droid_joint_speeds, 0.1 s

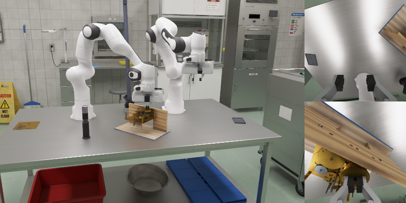R joints 54 13 -5 129 2 37 -114, 416 46 162, 0 0 -100, 31 95 0, 4. L joints -53 -31 50 135 25 68 -31, 499 341 349, 0 1 -100, -23 -97 -1, 38. Camera 2079 -364 663, -93 25 -26, 25 97 2

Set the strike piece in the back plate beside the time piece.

[0.00, 0.01, 0.00, 0.00, 0.00, -0.01, 0.00, 0.95, 0.00, 0.00, 0.00, 0.00, 0.00, 0.00, 0.00, 0.53]
